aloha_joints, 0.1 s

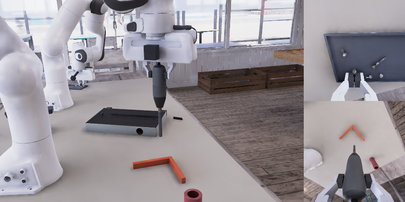R joints 5 -30 -21 148 -12 61 -58, 431 -469 323, 0 0 -100, 78 -63 0, 38. L joints -11 37 -49 146 75 28 -66, 171 740 16, 0 -1 -100, -86 50 0, 2. Camera 260 -1189 486, 19 93 -31, 98 -21 -4
[-0.183, 0.647, -0.853, 2.551, 1.308, 0.492, -1.159, 0.03, 0.096, -0.519, -0.361, 2.579, -0.202, 1.063, -1.014, 0.47]

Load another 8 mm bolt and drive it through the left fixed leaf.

[-0.156, 0.627, -0.886, 2.565, 1.280, 0.497, -1.140, 0.05, 0.095, -0.520, -0.360, 2.578, -0.203, 1.066, -1.012, 0.00]
